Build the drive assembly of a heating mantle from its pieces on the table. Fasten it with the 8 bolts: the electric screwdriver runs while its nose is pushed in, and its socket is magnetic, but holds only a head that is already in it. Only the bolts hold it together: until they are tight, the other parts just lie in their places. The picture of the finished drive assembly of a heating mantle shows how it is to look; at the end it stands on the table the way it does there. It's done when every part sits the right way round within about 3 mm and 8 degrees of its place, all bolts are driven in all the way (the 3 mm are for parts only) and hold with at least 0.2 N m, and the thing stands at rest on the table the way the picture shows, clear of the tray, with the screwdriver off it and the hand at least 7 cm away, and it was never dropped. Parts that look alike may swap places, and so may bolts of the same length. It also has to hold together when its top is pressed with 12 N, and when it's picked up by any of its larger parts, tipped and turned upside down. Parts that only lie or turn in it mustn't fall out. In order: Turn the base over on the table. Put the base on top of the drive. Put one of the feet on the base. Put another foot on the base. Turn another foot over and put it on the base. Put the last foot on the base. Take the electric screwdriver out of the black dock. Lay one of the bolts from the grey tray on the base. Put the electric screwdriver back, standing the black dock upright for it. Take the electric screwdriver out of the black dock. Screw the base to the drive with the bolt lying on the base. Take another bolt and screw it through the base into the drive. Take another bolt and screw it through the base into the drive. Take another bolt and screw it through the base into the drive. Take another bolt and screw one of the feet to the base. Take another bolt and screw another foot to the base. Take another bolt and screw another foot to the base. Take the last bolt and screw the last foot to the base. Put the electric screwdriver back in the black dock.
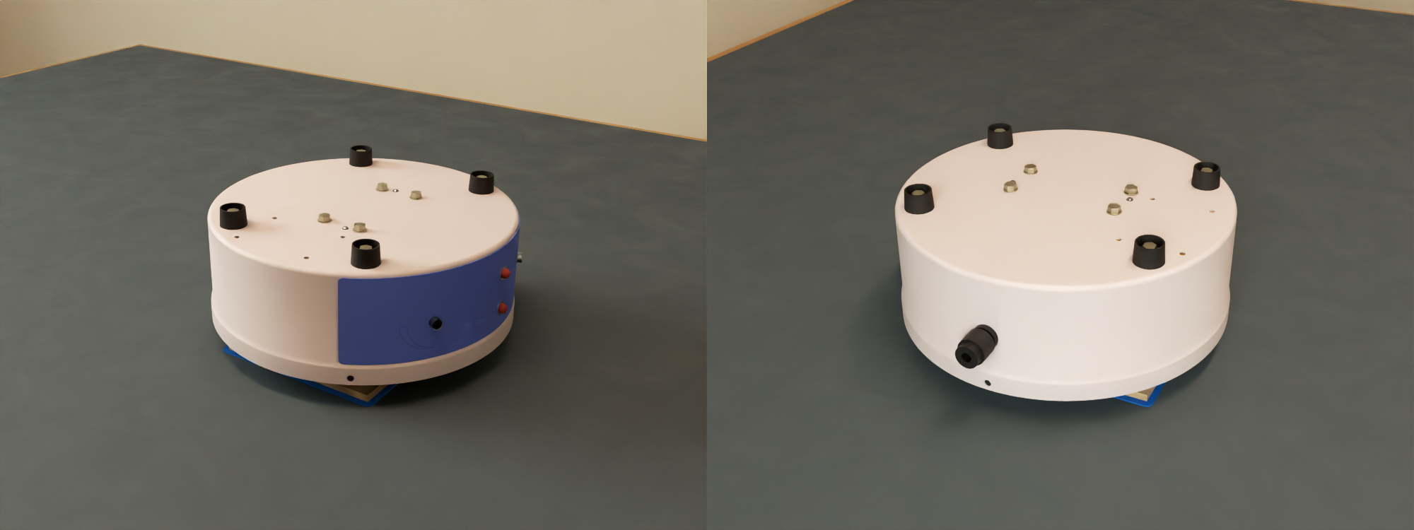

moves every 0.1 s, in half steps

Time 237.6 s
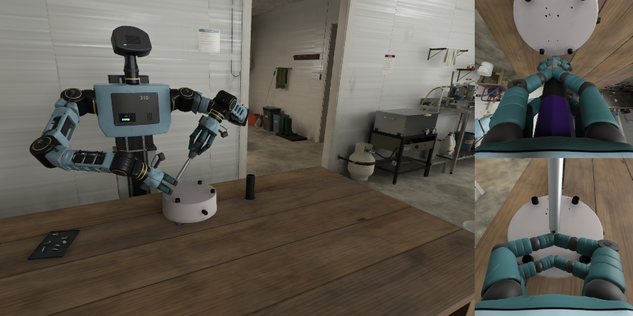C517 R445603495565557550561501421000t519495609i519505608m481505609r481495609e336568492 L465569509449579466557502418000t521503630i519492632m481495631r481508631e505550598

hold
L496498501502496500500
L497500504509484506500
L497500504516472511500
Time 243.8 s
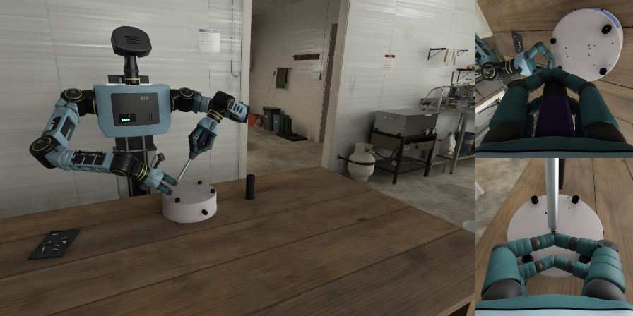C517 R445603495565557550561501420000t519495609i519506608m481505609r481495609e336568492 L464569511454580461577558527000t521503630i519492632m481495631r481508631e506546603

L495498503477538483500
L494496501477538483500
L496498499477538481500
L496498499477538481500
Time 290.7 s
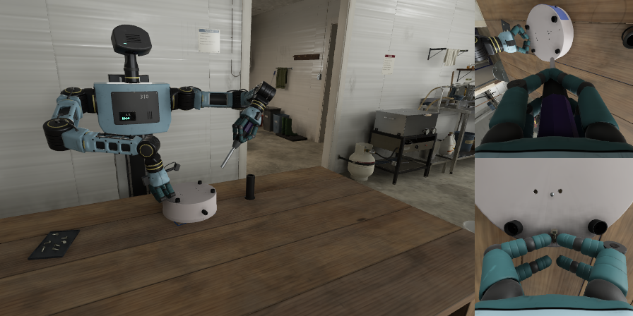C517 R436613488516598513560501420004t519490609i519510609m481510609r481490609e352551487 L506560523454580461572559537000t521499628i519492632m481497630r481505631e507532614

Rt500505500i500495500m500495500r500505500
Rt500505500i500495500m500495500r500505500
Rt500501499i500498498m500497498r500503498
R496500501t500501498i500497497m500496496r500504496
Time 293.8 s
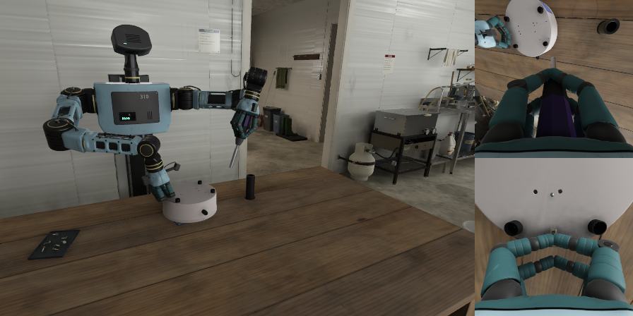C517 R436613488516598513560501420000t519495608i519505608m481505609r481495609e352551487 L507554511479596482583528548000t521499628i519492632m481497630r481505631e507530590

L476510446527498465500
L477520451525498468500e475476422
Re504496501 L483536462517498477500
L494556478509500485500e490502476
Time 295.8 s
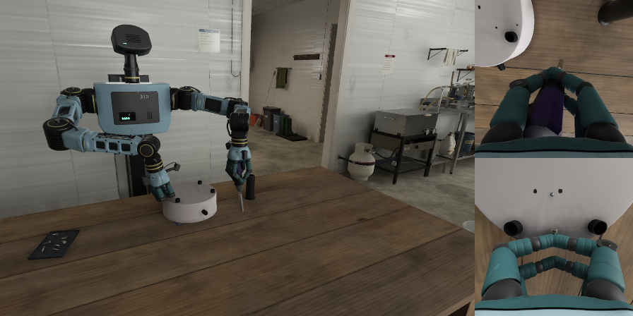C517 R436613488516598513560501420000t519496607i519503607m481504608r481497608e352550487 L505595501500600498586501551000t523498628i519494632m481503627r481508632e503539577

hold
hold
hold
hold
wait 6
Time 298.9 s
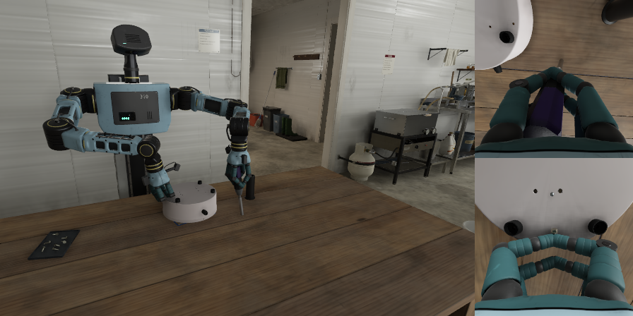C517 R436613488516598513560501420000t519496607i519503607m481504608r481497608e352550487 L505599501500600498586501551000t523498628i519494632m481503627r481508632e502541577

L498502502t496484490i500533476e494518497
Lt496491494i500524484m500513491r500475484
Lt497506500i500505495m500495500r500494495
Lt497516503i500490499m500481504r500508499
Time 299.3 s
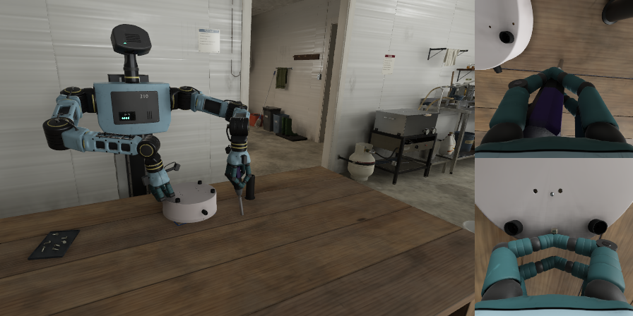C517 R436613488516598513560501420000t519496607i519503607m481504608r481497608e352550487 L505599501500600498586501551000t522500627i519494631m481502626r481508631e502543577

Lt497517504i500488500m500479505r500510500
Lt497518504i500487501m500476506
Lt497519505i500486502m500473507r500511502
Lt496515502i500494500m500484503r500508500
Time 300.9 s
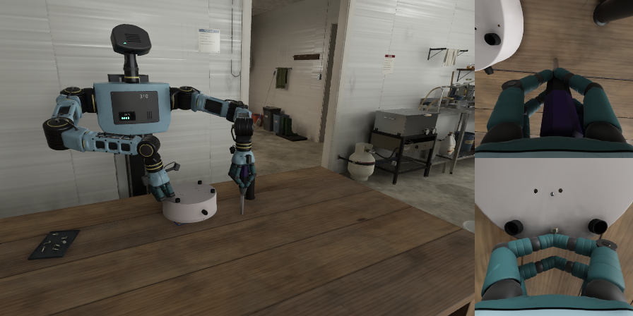C517 R436613488516598513560501420000t519496608i519503607m481504608r481497608e352550487 L510600504500600498586501551001t521508628i519490629m481489629r481510630e503543580

Rt500507494i500489491m500488489r500512490 Lt497504502i500498502m500497501r500499500
Rt500507495i500490492m500489491r500511492 Lt497508503i500495501m500497501r500505500
Lt498508503i500496501r500504500
hold
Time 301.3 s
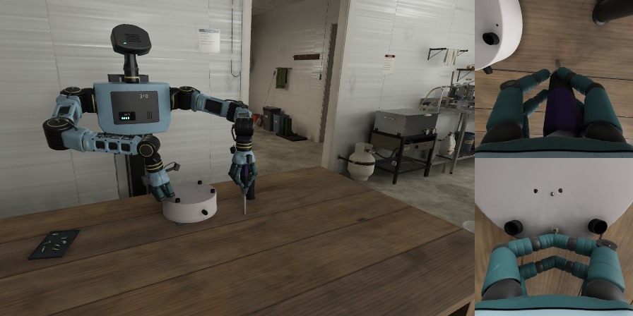C517 R436613488516598513560501420000t519496608i519503607m481504608r481497608e352550487 L510600504500600498586501551009t522512629i519486630m481485630r481514630e503543581

Lt497504502m500499501r500502501
Rt500505496i500492494m500491492r500509493 Li500499501
Rt500505497i500493495m500491493r500508494 Lt497499500i500504499m500504499r500495499
Rt500505496i500492494 Lt497492497i500515494m500515494r500483493
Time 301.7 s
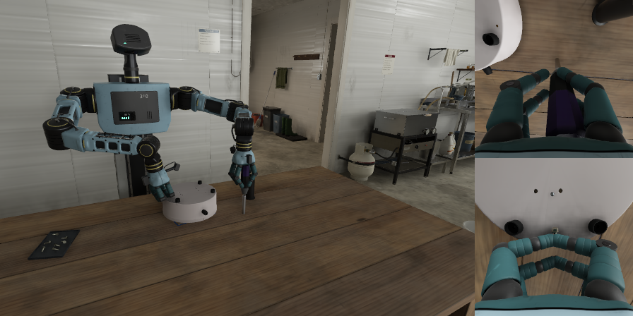C517 R435613488516598513560501420000t519496608i519503607m481504608r481497608e352550487 L510600504500600498586501551007t522510629i519487630m481487630r481516631e503543581

Rt500506496m500490492r500509493 Lt497486494i500525488m500524488r500474487
Lt497490495i500520490m500519490r500477489
Rt500507495i500489492m500488490r500511491 Lt497492497i500517492m500514493
Rt500507494i500489491r500511490 Lt497494498i500515493m500512495r500482492
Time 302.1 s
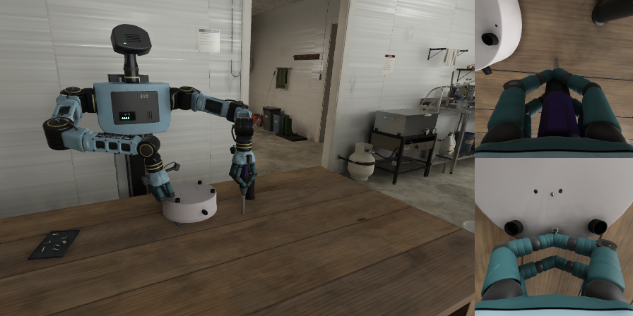C517 R436613488516598513560501420000t519496608i519503607m481504609r481497608e352550487 L510600505501600498586501551000t521505627i519492628m481495627r481511629e503543581

Rm500488489 Lt497488494i500523486m500520488r500473485
Rt500506495i500491493m500490491r500509492 L498504502500500500500t497487493i500526484m500522486r500471483
Rt500508494i500489491m500487489r500512490 Lt497486492i500526483m500523485r500470482
hold
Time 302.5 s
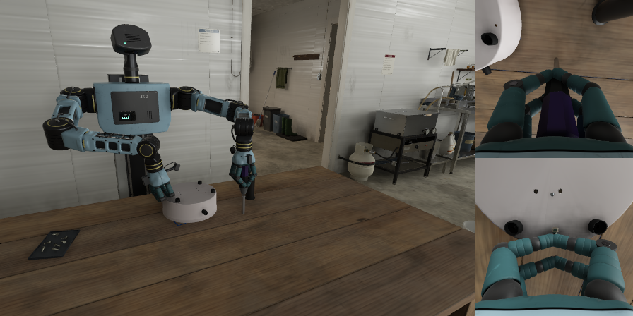C517 R436613488516598513560501420000t519496608i519503607m481504608r481497608e352550487 L510600504501600498586500551000t522504627i519493628m481496628r481510629e503543581

hold
Lt497487493
Li500526483
hold
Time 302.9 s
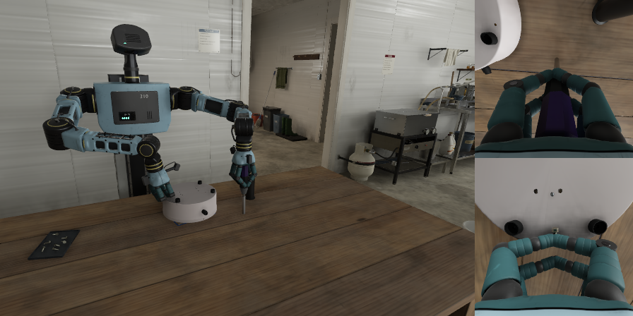C517 R436613488516598513560501420000t519496608i519503607m481504608r481497608e352550487 L510600504501600497586500551000t522504627i519493628m481496628r481509629e503543581

hold
hold
hold
Lr500472482
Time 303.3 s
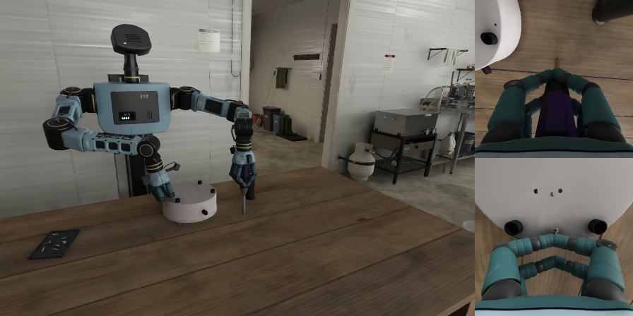C517 R436613488516598513560501420000t519496608i519503607m481504608r481497608e352550487 L510600504501600497586500551000t522504627i519493628m481496628r481509629e503543581

hold
hold
L497502504
L497494504
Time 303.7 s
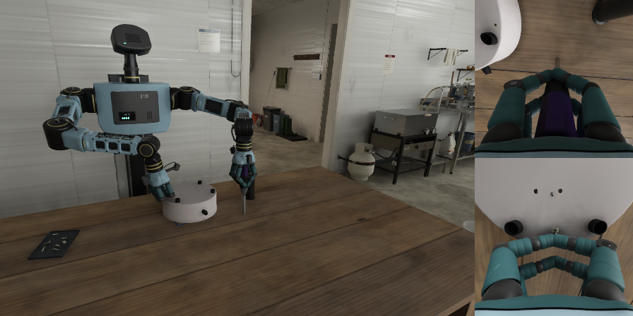C517 R436613488516598513560501420000t519496608i519503607m481504608r481497608e352550487 L510600504501600497586500551000t522504627i519493628m481496628r481509629e503543581

L497482504
L495474503
L496466501
L496474501
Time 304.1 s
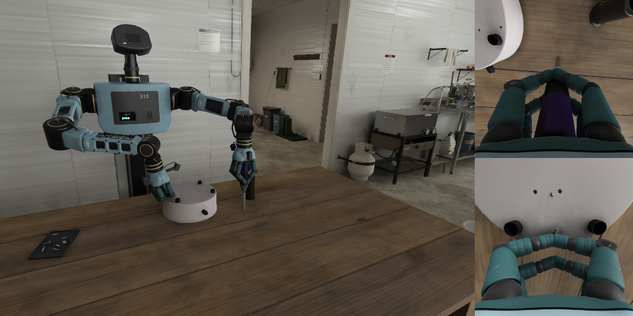C517 R436613488516598513560501420000t519496608i519503607m481504608r481497608e352550487 L510596505500600498586501551000t521504627i519493628m481496628r481509629e504542581

hold
Rt500506496i500491494m500490492r500509493
hold
hold
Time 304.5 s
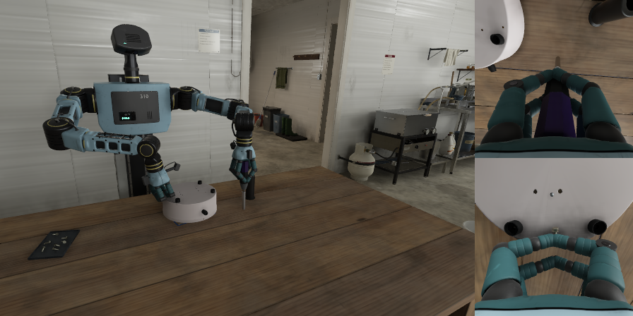C517 R436613488516598513560501420000t519496608i519503608m481504609r481497608e352550487 L510595505500600498586501551000t521504627i519493628m481496628r481509629e504541581

Ri500492494
hold
hold
Rr500509493
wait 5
L498498502
L498506502
L498516502
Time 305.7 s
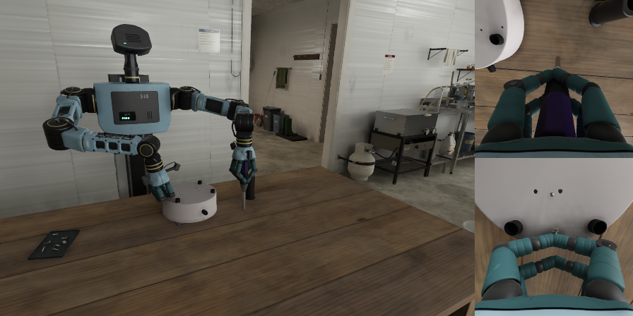C517 R436613488516598513560501420000t519496608i519503608m481504609r481497608e352550487 L510596505500600498586501551000t521504627i519493628m481496628r481509629e504541581

L496524501
L496522501
L498514502
L498506502
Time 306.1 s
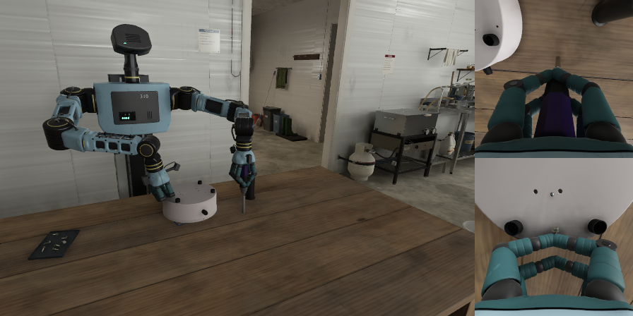C517 R436613488516598513560501420000t519496608i519503608m481504609r481497608e352550487 L510600505500600498586501551000t521504627i519493628m481496628r481508629e503543581

hold
L498502502
L498498502
hold
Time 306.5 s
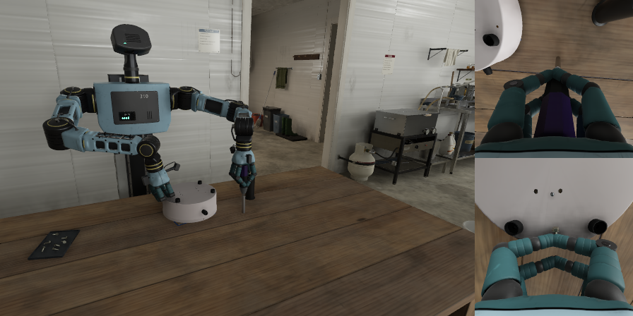C517 R436613488516598513560501420000t519496608i519503607m481504609r481497608e352550487 L510600505500600498586501551000t521504627i519493628m481496628r481508629e503543581

hold
hold
hold
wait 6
Le497518495
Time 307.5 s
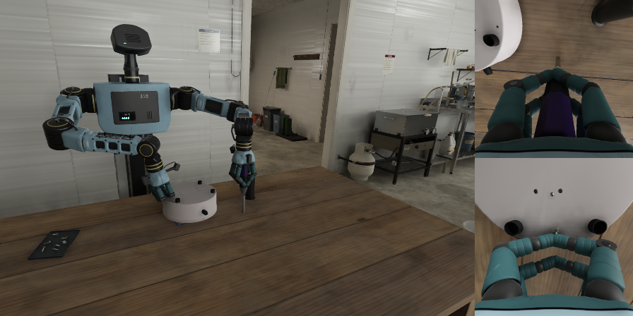C517 R436613488516598513560501420000t519496608i519503608m481504609r481497608e352550487 L510600505500600498586501551000t521504627i519493628m481496628r481508629e503543581

Lt498490494i500523486m500520487r500475485
L498500502t499499499i500511495m500508496r500488494
Lt499509503i500495501m500492502r500503500
Lt497514504i500490503m500487503r500509502
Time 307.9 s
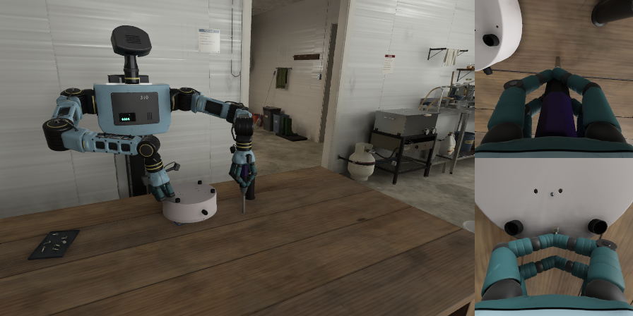C517 R436613488516598513560501420000t519496608i519503607m481504609r481497608e352551487 L510600505500600498586501551000t522505627i519493628m481495628r481510630e503545581

Lt496515504i500488503m500485503r500509501
Lt496514503m500490502r500507501
Lt496511503i500496501m500496501r500504500
Lt495510503
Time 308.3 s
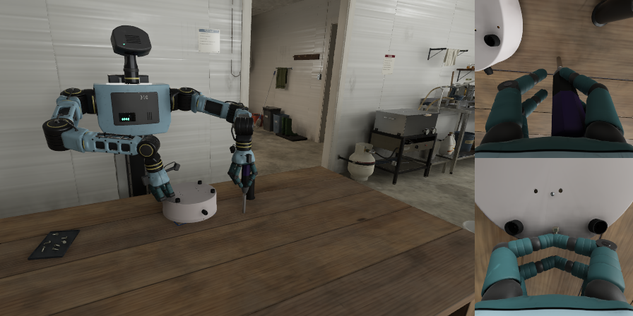C517 R435613488516598513560501420000t519496608i519503607m481504609r481497608e352551487 L510599505500600498586501551017t521516630i519482631m481482631r481518631e503545581

Lt496505502i500502500m500501500r500501500
Lt497498499i500507497m500506498r500494498
L501502504t497493498i500512496m500511496r500489496
L500504508m500509497
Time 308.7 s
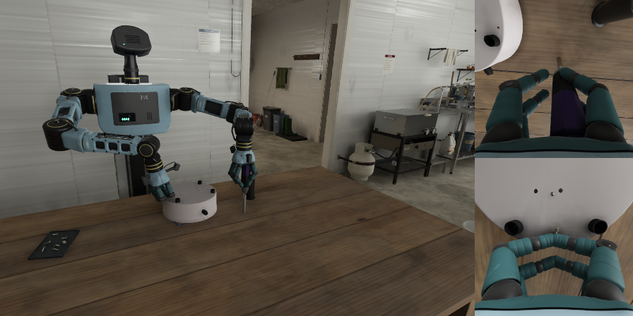C517 R436613488516598513560501420000t519496608i519503607m481504609r481497608e352551487 L510599505500600498586501551011t521515629i519487629m481486629r481515630e503545581

L502504513i500505499r500493498
L501504516t497501501i500499501m500500501r500498500
L503504517t497503502i500495502m500497502r500501501
L503506517t497504502i500495502m500495502r500502501
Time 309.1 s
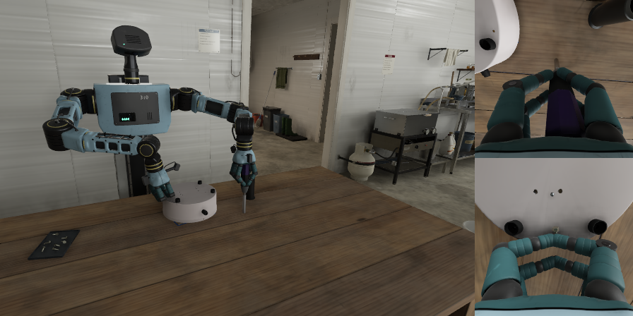C517 R436613488516598513560501420000t519496608i519503607m481504609r481497608e352551487 L511600507501600498586500551005t522512629i519491629m481490629r481511629e504545584

L502506513i500495501r500504501
L500504508t497501501i500499501m500498501r500502501
hold
Lt497504501i500497501m500497501r500504501
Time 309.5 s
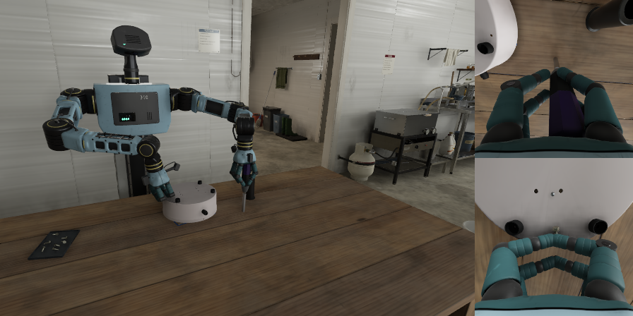C517 R435613488516598513560501420000t519496608i519503608m481504609r481497608e352551487 L511600509501600498586501551008t522512630i519487630m481487630r481512630e504545585

hold
Lr500504501
L498504502t498502501
Lt497500500i500503499m500502499r500499500
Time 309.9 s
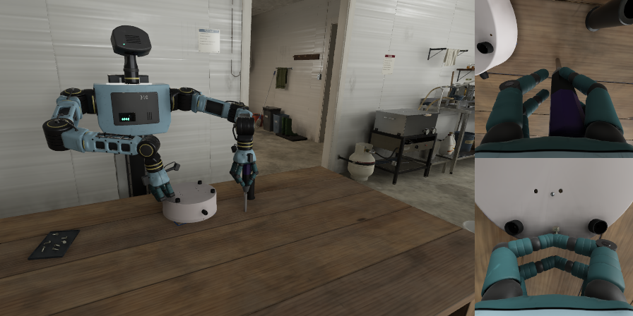C517 R435613488516598513560501420000t519496608i519503608m481504609r481497608e352551487 L511600509501600498586500551014t522515630i519484631m481485631r481514630e504545585

Lt497496499i500508497m500508497r500494498
Lt497492498i500514495m500513495r500488496
Lt497487495i500520491m500520491r500482491
Lt497485493i500523488m500523488r500478488
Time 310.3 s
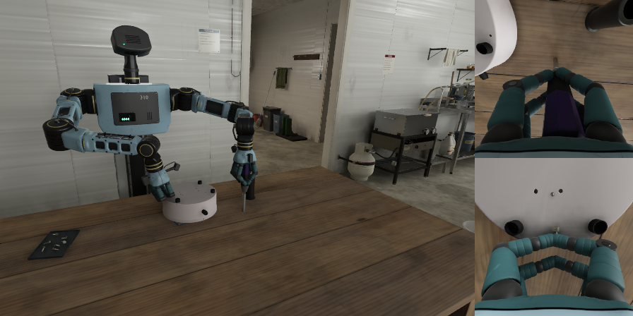C517 R436613488516598513560501420000t519496608i519503608m481504609r481497608e352551487 L511600509501600498586500551001t522510629i519492628m481494627r481507628e504545585

Lt497486493i500523487m500520489r500479487
Lr500479488
Lt497485493i500525485m500521487r500475485
Lt497484492i500526484m500522486r500475484
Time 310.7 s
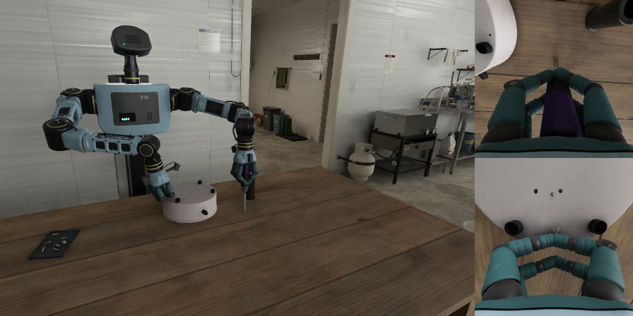C517 R436613488516598513560501420000t519496608i519503608m481504609r481497608e352551487 L511600509501600498586500551000t522508628i519493628m481496627r481507628e504545585

Li500527483m500523485r500474483
hold
hold
hold
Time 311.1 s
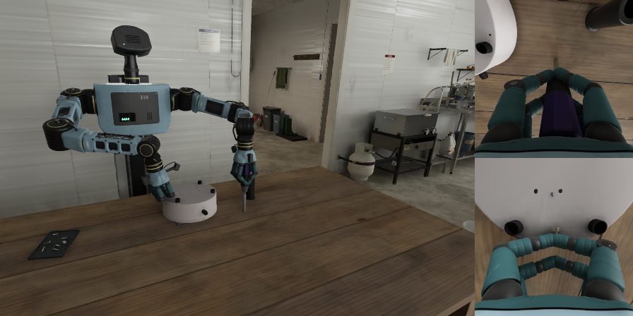C517 R436613488516598513560501420000t519496608i519503608m481504609r481497608e352551487 L511600509501600498586500551000t522507628i519493628m481496627r481507628e504545585

hold
hold
hold
hold
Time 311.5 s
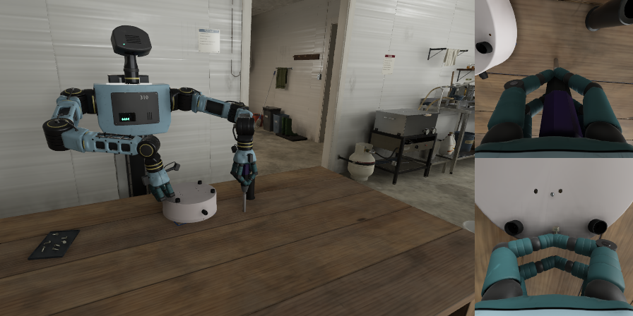C517 R436613488516598513560501420000t519496608i519503608m481504609r481497608e352551487 L511600509501600498586500551000t522507628i519493628m481496627r481507628e504545585

hold
hold
hold
hold
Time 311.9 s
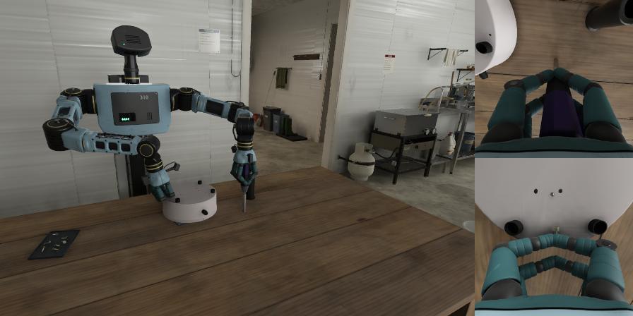C517 R436613488516598513560501420000t519496608i519503608m481504609r481497608e352551487 L511600509501600498586500551000t522507628i519493628m481496627r481507628e504545585

hold
L498492502
L497480504
L497472504
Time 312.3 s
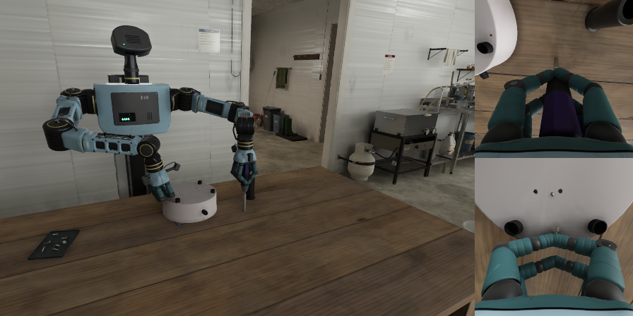C517 R436613488516598513560501420000t519496608i519503607m481504609r481497608e352551487 L511599509501600498586500551000t522507628i519493628m481496627r481507628e504544585

L498464502
L498472502
hold
hold
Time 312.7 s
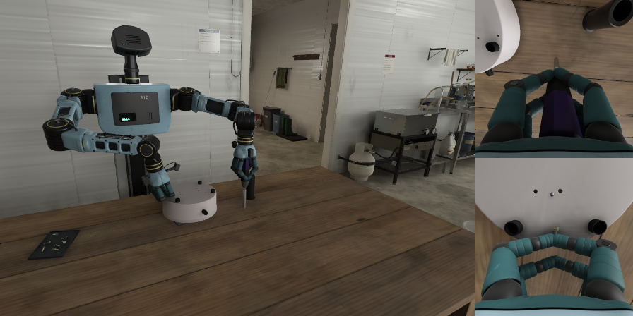C517 R436613488516598513560501420000t519496608i519503607m481504609r481497608e352551487 L511595509500600498586501551000t522507628i519493628m481496627r481507628e505543586

hold
hold
hold
hold
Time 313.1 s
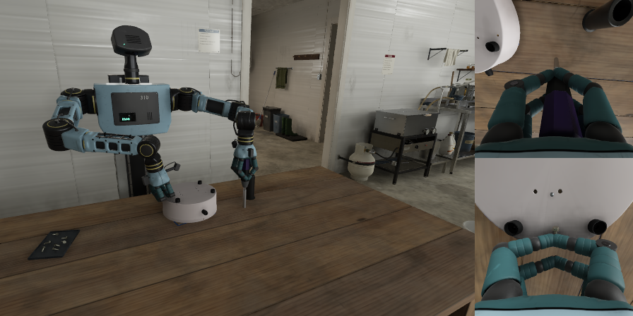C517 R436613488516598513560501420000t519496608i519503607m481504609r481497608e352551487 L511595509500600498586501551000t522507628i519493628m481496627r481507628e505543586

hold
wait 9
L498494502
L496482499
L496466497
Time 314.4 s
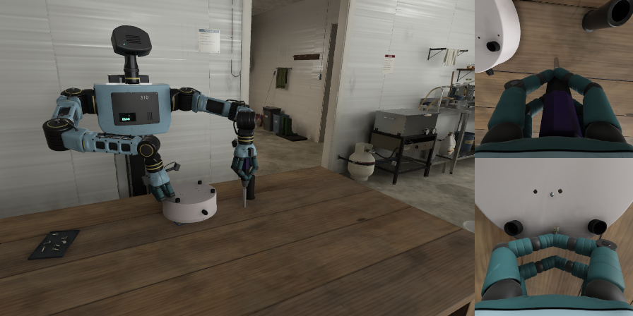C517 R436613488516598513560501420000t519496608i519503607m481504609r481497608e352551487 L511594509500600498586501551000t522507628i519493628m481496627r481507628e505543586

L495444493
L494428491
L492416490
L493412493
